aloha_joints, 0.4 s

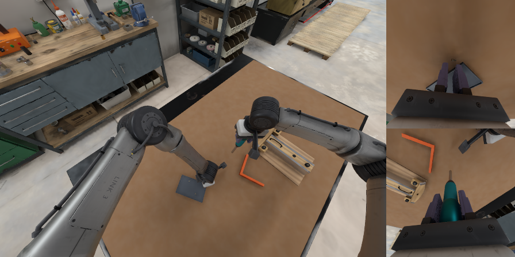R joints 78 49 -80 118 82 -94 68, 459 -205 289, 3 1 -100, -1 100 1, 34. L joints 90 -13 -142 98 -100 40 43, 342 -60 38, 0 1 -100, -96 -30 0, 14. Torso joints 392. Base. Head 0 60. Camera 227 0 765, 50 0 -87, 0 -100 0
[1.573, -0.219, -2.470, 1.718, -1.751, 0.691, 0.751, 0.15, 1.358, 0.850, -1.390, 2.057, 1.437, -1.642, 1.186, 0.36, 0.392, 0.000, 0.000, 0.000, 0.001, 1.046]

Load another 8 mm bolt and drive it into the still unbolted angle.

[1.506, -0.208, -2.407, 1.647, -1.746, 0.767, 0.592, 0.22, 1.365, 0.851, -1.384, 2.058, 1.449, -1.648, 1.186, 0.00, 0.389, 0.000, 0.000, 0.000, 0.002, 1.046]
